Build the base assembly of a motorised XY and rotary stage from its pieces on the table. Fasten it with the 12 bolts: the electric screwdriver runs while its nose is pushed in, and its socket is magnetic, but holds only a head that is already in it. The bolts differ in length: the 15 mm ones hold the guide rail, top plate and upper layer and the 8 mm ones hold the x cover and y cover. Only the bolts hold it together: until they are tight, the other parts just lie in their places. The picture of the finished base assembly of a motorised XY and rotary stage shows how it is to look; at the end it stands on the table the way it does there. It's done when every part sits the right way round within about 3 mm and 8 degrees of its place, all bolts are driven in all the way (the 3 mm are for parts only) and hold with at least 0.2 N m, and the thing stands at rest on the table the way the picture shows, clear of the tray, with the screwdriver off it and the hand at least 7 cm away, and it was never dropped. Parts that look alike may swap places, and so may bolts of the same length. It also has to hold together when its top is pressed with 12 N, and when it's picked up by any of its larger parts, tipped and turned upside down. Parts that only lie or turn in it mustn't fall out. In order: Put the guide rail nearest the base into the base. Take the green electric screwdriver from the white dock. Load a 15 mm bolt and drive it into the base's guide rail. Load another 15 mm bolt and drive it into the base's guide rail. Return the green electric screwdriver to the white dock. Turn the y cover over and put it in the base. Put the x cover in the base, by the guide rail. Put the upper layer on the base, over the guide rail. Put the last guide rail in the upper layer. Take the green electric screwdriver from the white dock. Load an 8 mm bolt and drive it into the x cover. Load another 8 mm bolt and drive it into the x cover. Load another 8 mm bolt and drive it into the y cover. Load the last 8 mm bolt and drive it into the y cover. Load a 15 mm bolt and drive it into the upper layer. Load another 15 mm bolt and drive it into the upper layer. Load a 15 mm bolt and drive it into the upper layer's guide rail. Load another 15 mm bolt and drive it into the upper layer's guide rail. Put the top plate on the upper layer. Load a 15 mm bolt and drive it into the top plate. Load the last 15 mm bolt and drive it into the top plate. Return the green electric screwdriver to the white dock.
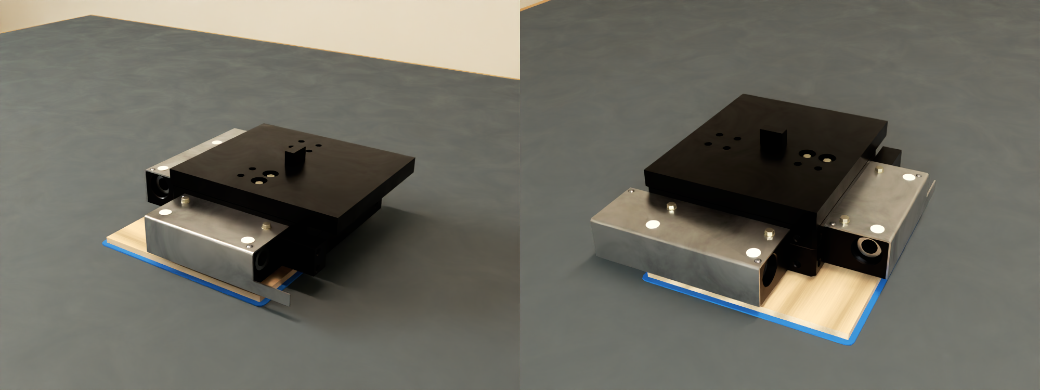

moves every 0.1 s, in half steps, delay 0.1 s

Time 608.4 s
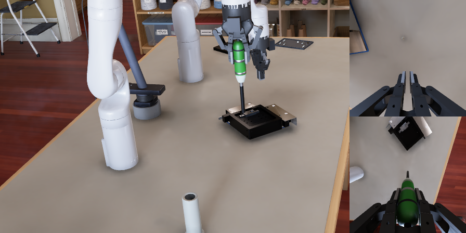C526 R530635596499600500597501474031e453540601 L555698705500600501475499597008e544553745

L490524491
L497514497
hold
hold
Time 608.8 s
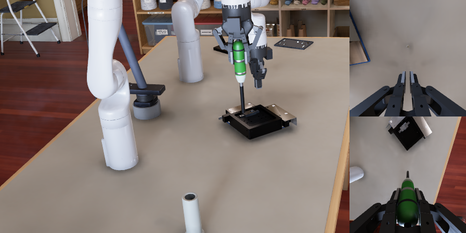C526 R530635596499600500597501474031e453540600 L554703703500600500476500597008e546555742

hold
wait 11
L500502500
L500502500500496500500
L497502499500486500500
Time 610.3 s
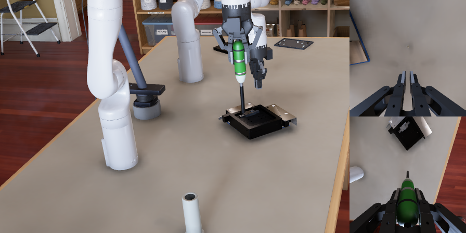C526 R530635596499600500597501474031e453540600 L554703703500600500476500597008e546555742

L497500497500474500500
L495498498498462501500
L495496498498452501500
L491496499498446501500
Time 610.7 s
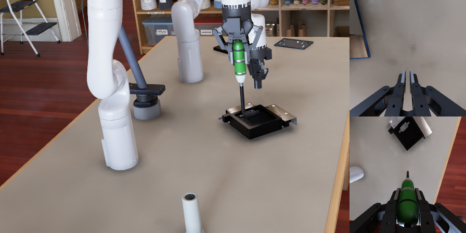C526 R530635596499600500597501474031e453540600 L553703703500600499456500590008e543554740

L490498497498444501500
L493498498499444503500
L493498498499444503500
L493498498499444503500
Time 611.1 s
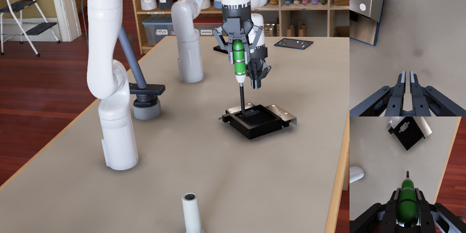C526 R530635596499600500597501474031e454541600 L552702702499600498424500565008e539553738

L492498497499444503500
L493498494498444501500
L492498497501444502500
L491498499501444502500
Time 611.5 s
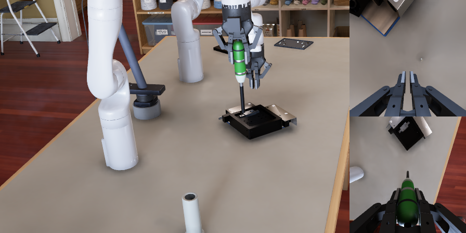C526 R530635596499600500597501474031e454541600 L550702701498600497406500534008e536552736

L493498498499444503500
L493498498499444503500
L493498498499446503500
L492498497501446502500
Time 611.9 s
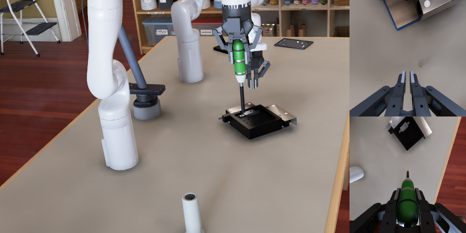C526 R530635596499600500597501474031e454541600 L549702701498600496401497488008e532551734

L492498497501444502500
L493498494499444503500
L492500497500446504500
L493500498500446504500
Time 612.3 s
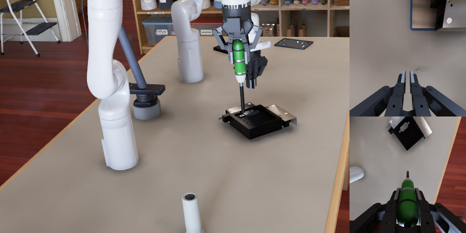C526 R530635596499600500597501474031e454541600 L547701700498600495413495450008e529550731

L493498498500446504500
L492498497499446503500
L490500497501446504500
L491500499501446504500
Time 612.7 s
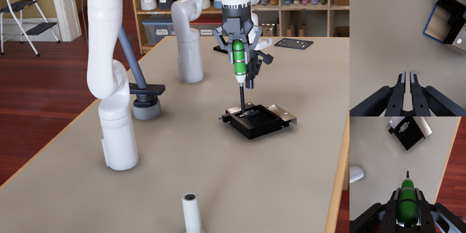C526 R530635596499600500597501474031e453540600 L546701700497600493436493424008e526550730

L493500498500446504500
L492500497500446504500
L492500497501444504500
L490500497501446504500
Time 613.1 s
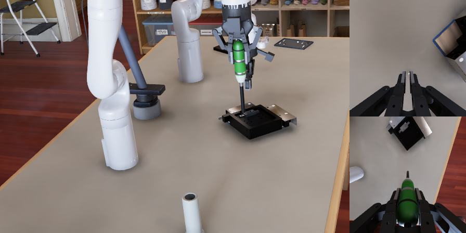C526 R530635596499600500597501474031e454540600 L544701700497600492471492405008e523550728

L493500498500446504500
L493502498500446506500
L493502498500444506500e483502483
L492502497502444506500
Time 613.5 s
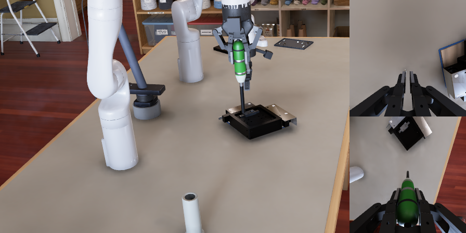C526 R530635596499600500597501474031e454541600 L542701699496600491515492402008e519550724

L494500496502446506500
L494500496500446506500
L493500498500446506500
L491502499502446506500
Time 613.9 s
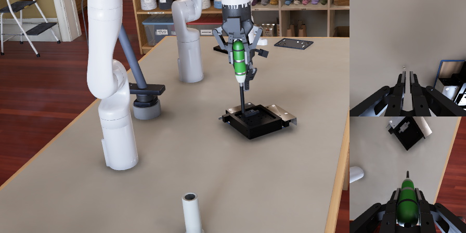C526 R530635596499600500597501474031e454541600 L541701698495599490553494416008e516550722

L492502497502446506500
L492502497500446506500
L495502498500450506500
L496508500501460504500
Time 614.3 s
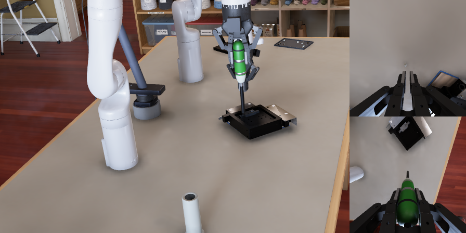C526 R530635596499600500597501474031e454541600 L539702698495599489582498443008e513551719

L495514498501470504500
L496524500501484502500
L500528500500492500500
L498526501
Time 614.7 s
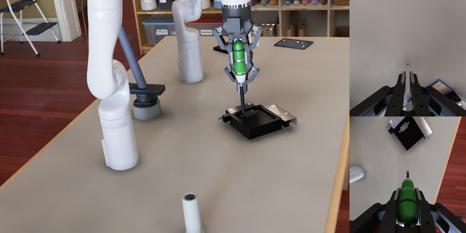C526 R530635596499600500597501474031e453540600 L538705698495599489591500458008e514553716

L500518500
L500510500
L500506500
hold
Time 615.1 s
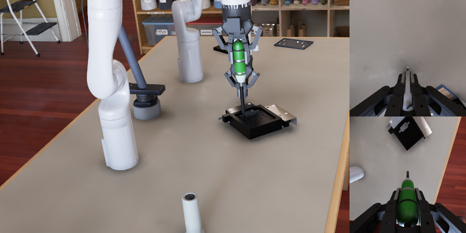C526 R530635596499600500597501474031e453540601 L538709698495599489591500459008e519555714

hold
L500498500
hold
hold
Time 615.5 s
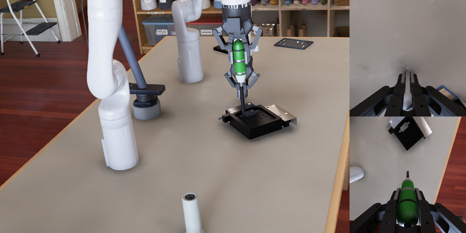C526 R530635596499600500597501474031e453540600 L538709698495599489591500459008e519555714

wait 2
L499504498
L499508498
L499510498
L500508500
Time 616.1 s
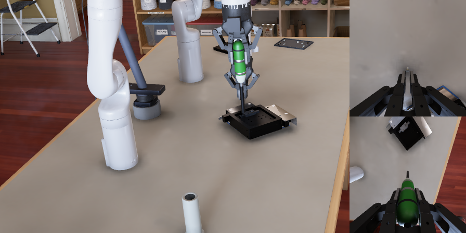C526 R530635596499600500597501474031e453540600 L538710697496599489591500459008e520556713

L500506500
L500506500
hold
L500504500
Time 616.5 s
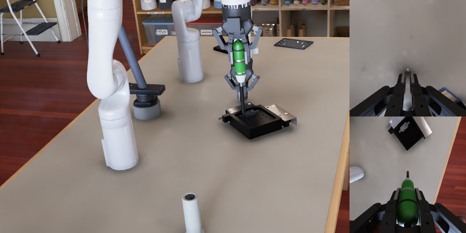C526 R530635596499600500597501474031e453540600 L538711697495599489591500459008e521556713

hold
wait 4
L500500500500500500492
hold
hold
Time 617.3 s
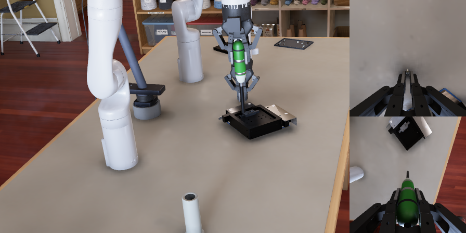C526 R530635596499600500597501474031e453540600 L538712697495599489591500459008e522557713

hold
hold
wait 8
L500498500
hold
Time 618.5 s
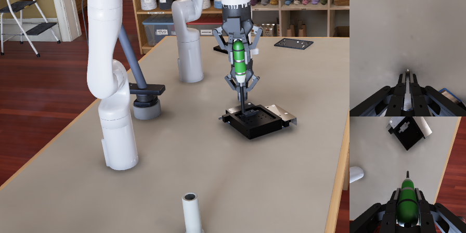C526 R530635596499600500597501474031e453540600 L538712697495599489591500459006e522557713

hold
L498500501
hold
hold
L500500500500500500514
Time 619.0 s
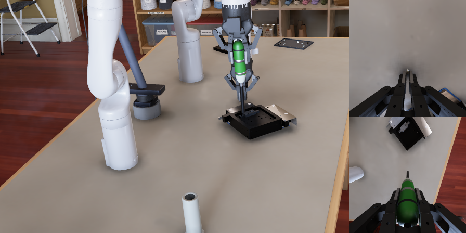C526 R530635596499600500597501474031e453540600 L538711697495599489591500459006e521556713

L500500500500500500504
hold
hold
hold
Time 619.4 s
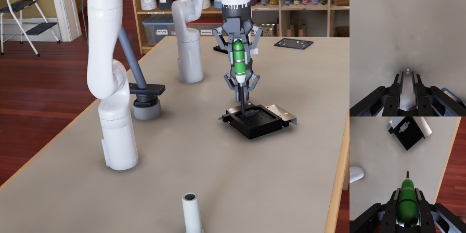C526 R530635596499600500597501474031e453540600 L538711697496599489591500459009e521556713

hold
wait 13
L500496500
L500490500
L500478500
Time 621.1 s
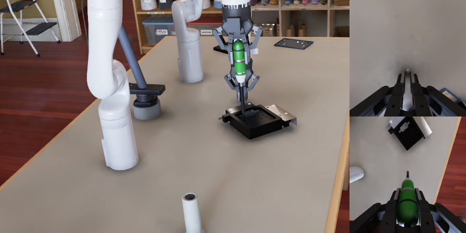C526 R530635596499600500597501474031e453540600 L538711697495599489591500459010e521556713

L498470494
L495464481504500499500e424490486
L489466470509500496500
L482472460513502495500e402508462
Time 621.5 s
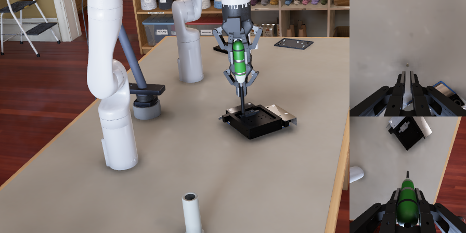C526 R530635596499600500597501474031e454541600 L538706696496599490591500459010e512553714

L478484455515500494500
L482496460513500495500
L490506474
L496512489504500499500
